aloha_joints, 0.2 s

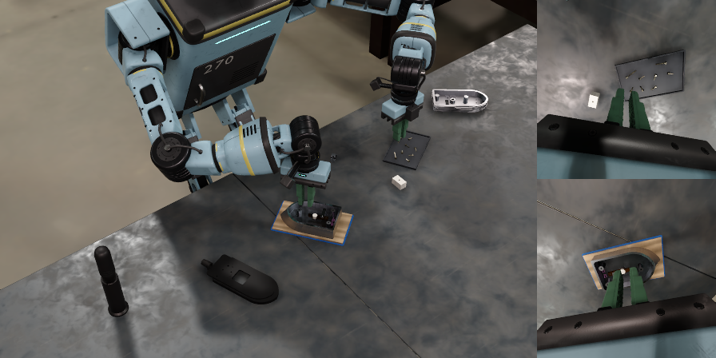R joints 95 19 -67 85 67 -103 113, 548 -91 866, 0 0 -100, -81 -59 0, 12. L joints 102 52 -82 106 80 -89 57, 495 269 856, 0 -1 -100, -7 100 -1, 10. Torso joints 398. Base. Camera 1573 -868 2164, -61 40 -69, 58 81 -4
[1.785, 0.913, -1.424, 1.847, 1.403, -1.551, 0.995, 0.09, 1.659, 0.337, -1.162, 1.490, 1.173, -1.792, 1.973, 0.11, 0.398, 0.000, 0.000, 0.000]

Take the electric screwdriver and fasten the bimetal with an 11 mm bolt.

[1.744, 0.997, -1.423, 1.856, 1.384, -1.509, 1.023, 0.09, 1.702, 0.469, -1.179, 1.588, 1.258, -1.795, 1.975, 0.48, 0.397, 0.000, 0.000, 0.000]
